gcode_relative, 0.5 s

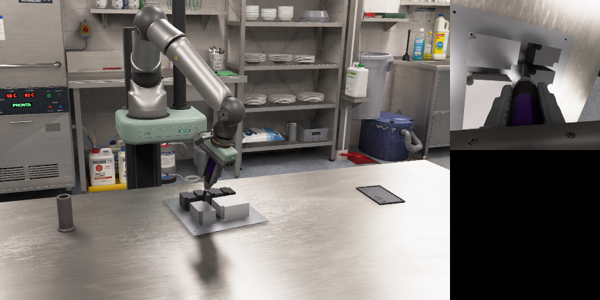R 531 94 131, -34 -16 -93, -85 -37 37, 31. Base. Camera 1755 -285 595, -90 31 -29, 32 95 2

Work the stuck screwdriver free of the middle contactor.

G91 G1 X1.0 Y0.6 Z-0.7 A-0.2 B0.8 C-0.1 S20.3
